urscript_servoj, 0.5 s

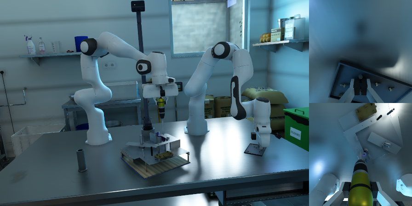R joints 26 -3 29 125 1 57 54, 364 69 311, 2 1 -100, 0 -100 -1, 34. L joints -54 28 14 139 -27 15 -123, 442 632 17, -1 0 -100, 95 -30 -1, 3. Camera 1630 -83 572, -98 9 -20, 10 99 -6
servoj([0.4490, -0.0566, 0.5021, 2.1859, 0.0181, 0.9952, 0.9382]) # right
rq_move(145) # right
servoj([-0.9485, 0.4866, 0.2481, 2.4325, -0.4695, 0.2650, -2.1473]) # left
rq_move(247) # left

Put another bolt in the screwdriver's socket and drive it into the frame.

servoj([0.4490, -0.0459, 0.5028, 2.1998, 0.0150, 0.9702, 0.9391]) # right
rq_move(177) # right
rq_move(238) # left
